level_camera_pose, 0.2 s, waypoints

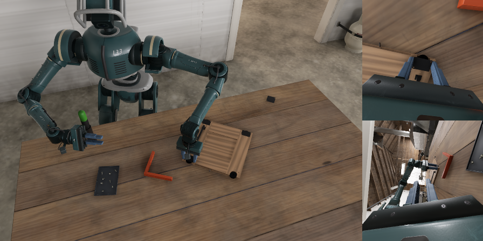R -359 939 754, 99 0 -13, -5 94 -35, 18. L 43 1060 743, 1 100 2, -93 0 36, 46. Base. Camera 1847, 0 73 68, 100 0 0
R410735438599500487495594465018 L511765436501600502407500536046 B500500500

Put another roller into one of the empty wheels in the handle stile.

L510766436501600502407500536060
